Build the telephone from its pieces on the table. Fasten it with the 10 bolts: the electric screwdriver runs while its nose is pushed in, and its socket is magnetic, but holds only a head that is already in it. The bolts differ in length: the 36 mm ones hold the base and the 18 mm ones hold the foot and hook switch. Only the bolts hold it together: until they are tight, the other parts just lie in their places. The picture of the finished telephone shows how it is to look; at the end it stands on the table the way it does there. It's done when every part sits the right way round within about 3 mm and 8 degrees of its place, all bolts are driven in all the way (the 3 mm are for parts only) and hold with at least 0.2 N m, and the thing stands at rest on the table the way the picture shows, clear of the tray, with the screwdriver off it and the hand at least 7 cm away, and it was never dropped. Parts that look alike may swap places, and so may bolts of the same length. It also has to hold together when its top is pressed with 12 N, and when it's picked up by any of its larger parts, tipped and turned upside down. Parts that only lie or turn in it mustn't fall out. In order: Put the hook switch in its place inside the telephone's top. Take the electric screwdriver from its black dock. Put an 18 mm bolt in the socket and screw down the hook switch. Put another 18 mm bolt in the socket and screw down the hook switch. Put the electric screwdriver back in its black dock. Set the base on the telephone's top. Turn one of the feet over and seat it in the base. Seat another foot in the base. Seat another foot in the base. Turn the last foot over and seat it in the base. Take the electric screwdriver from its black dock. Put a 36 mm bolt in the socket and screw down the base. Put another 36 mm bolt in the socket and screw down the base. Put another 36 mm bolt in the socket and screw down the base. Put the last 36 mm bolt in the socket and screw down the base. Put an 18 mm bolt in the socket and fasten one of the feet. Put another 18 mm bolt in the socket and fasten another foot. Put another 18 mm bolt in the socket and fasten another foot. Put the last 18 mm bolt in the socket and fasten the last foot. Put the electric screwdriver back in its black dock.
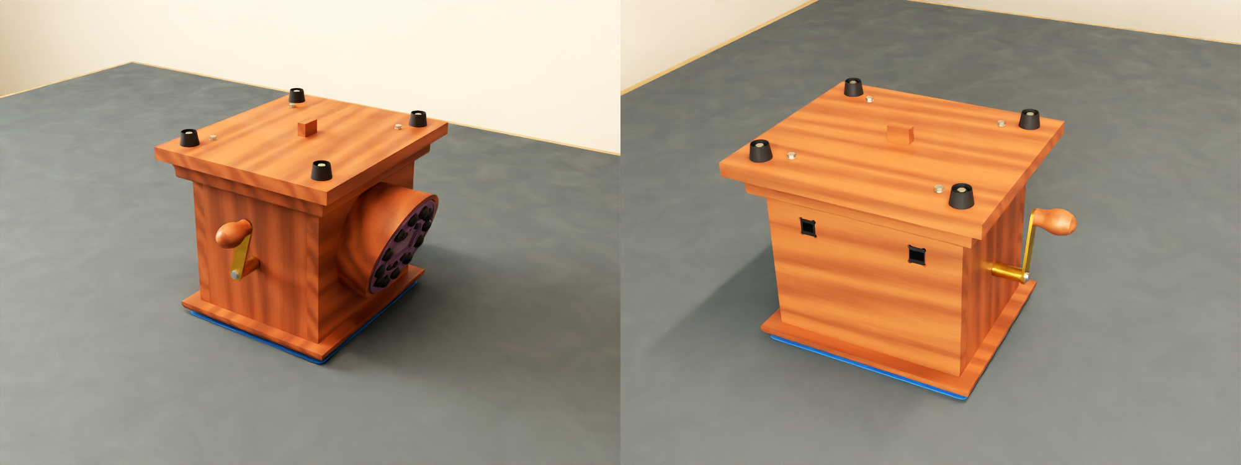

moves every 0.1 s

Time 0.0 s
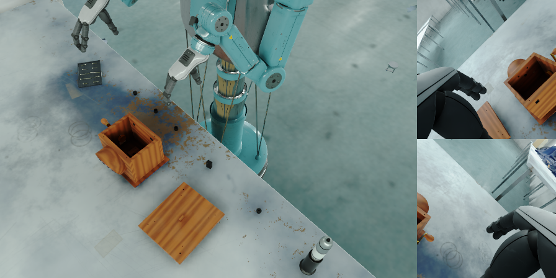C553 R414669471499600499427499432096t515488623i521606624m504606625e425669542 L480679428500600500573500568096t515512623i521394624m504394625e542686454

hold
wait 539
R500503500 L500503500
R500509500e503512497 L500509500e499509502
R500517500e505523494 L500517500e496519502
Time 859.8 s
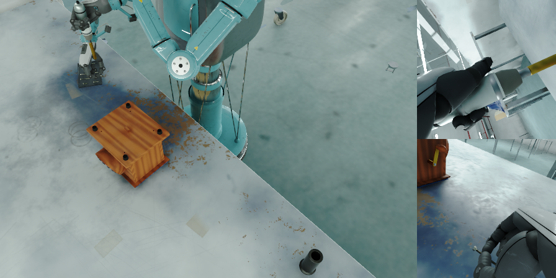C553 R390744510538590479449501414000t518540606i519553607m507543568e390682611 L399663470468534412595510470000t565404579i521466578m505467568e478685462

R511493485490504485500
R511492485490504486500
R510492485490505486500
R509491485490504486500
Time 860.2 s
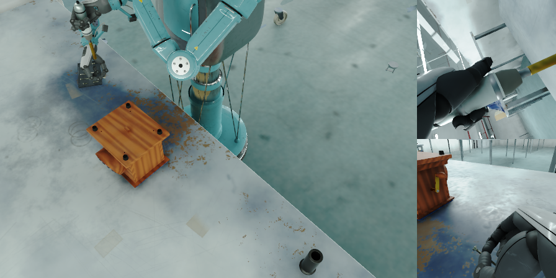C553 R395740502556574463444501417000t518540606i519553607m507543568e391684609 L399663470468534412595510470000t565404579i521466578m505467568e478685462

R508491486489504486500
R508490486489504486500
R507490487489504486500
R507489486489504486500
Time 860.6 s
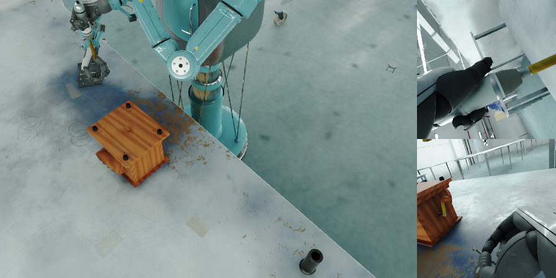C553 R399735496567555450439501420000t518540606i519553607m507543568e394689607 L399663470468534412595510470000t565404579i521466578m505467568e478685462

R506488486489505486500
R506488487488505486500
R505488488488504487500
R504488488488504487500
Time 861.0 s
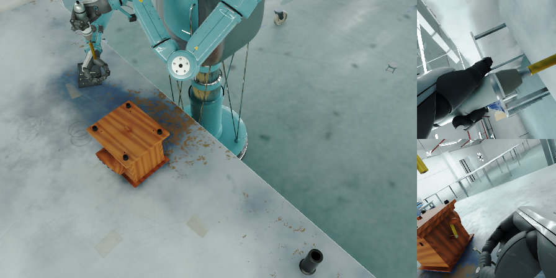C553 R402729490572532439435502424000t518540606i519553607m507543568e404698604 L399663470468534412595510470000t565404579i521466578m505467568e478685462

R503487488488504487500
R503488489488504487500
R503488490488504488500
R502488490487504488500
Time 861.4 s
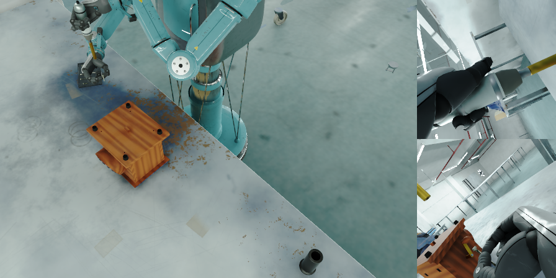C553 R403724486573510432431502427000t518540606i519553607m507543568e414705598 L399663470468534412595510470000t565404579i521466578m505467568e478685462

R501489491488504488500
R501490492489504489500
R501492495491503492500
R500495497494502495500
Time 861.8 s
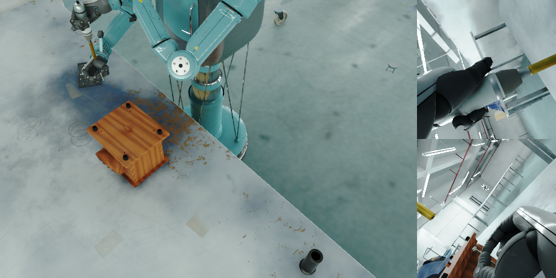C553 R403718482568485428428502431000t518540606i519553607m507543568e423709592 L399663470468534412595510470000t565404579i521466578m505467568e478685462

R500497498497501497500
hold
hold
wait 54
Rt501502499
